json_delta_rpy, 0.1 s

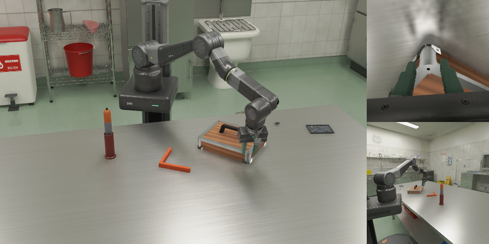R 517 518 64, -27 -6 -96, 25 -97 -1, 35. Base. Camera 2076 449 1005, -88 -11 -47, -14 99 1

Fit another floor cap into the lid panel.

{"arm": {"position": {"x": -0.3, "y": 0.5, "z": 3.2}, "grip": 0.38}}
